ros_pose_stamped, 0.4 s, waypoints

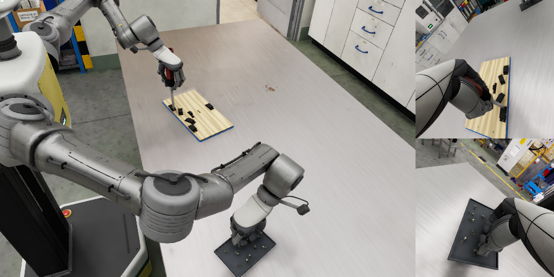R 565 -464 6, 1 -3 -100, -98 -17 0, 0, tips 18 39 122, 19 62 123, 7 47 80, -11 44 71. L 502 186 136, -3 3 -100, -77 64 4, 19, tips 16 -32 134, 20 -68 136, 5 -67 133, -11 -46 60. Base. Camera 327 -848 794, 22 70 -67, 95 -30 0
right_pose: {position: {x: 0.5647, y: -0.4639, z: 0.0063}, orientation: {x: 0.766, y: -0.643, z: 0.014, w: 0.010}}
right_gripper: {position: 0.0000}
right_thumb: {thumb_x: 0.0177, thumb_y: 0.0386, thumb_z: 0.1221}
right_index: {index_x: 0.0189, index_y: 0.0621, index_z: 0.1233}
right_middle: {middle_x: 0.0070, middle_y: 0.0471, middle_z: 0.0800}
right_ring: {ring_x: -0.0107, ring_y: 0.0436, ring_z: 0.0709}
left_pose: {position: {x: 0.5020, y: 0.1863, z: 0.1359}, orientation: {x: 0.423, y: -0.906, z: -0.019, w: 0.008}}
left_gripper: {position: 0.0194}
left_thumb: {thumb_x: 0.0155, thumb_y: -0.0318, thumb_z: 0.1335}
left_index: {index_x: 0.0197, index_y: -0.0682, index_z: 0.1355}
left_middle: {middle_x: 0.0045, middle_y: -0.0666, middle_z: 0.1333}
left_ring: {ring_x: -0.0112, ring_y: -0.0464, ring_z: 0.0604}
base: {forward: 0.0000, left: 0.0000, turn_left: 0.000}

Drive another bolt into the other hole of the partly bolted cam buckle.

right_pose: {position: {x: 0.5648, y: -0.4638, z: 0.0049}, orientation: {x: 0.766, y: -0.642, z: 0.013, w: 0.010}}
right_gripper: {position: 0.0008}
right_thumb: {thumb_x: 0.0180, thumb_y: 0.0393, thumb_z: 0.1221}
right_index: {index_x: 0.0179, index_y: 0.0641, index_z: 0.1253}
right_middle: {middle_x: 0.0071, middle_y: 0.0466, middle_z: 0.0795}
right_ring: {ring_x: -0.0107, ring_y: 0.0436, ring_z: 0.0710}
left_pose: {position: {x: 0.5029, y: 0.1874, z: 0.1356}, orientation: {x: 0.423, y: -0.906, z: -0.019, w: 0.009}}
left_gripper: {position: 0.0046}
left_thumb: {thumb_x: 0.0115, thumb_y: -0.0747, thumb_z: 0.1125}
left_index: {index_x: 0.0215, index_y: -0.0411, index_z: 0.1239}
left_middle: {middle_x: 0.0055, middle_y: -0.0498, middle_z: 0.1245}
left_ring: {ring_x: -0.0112, ring_y: -0.0456, ring_z: 0.0608}
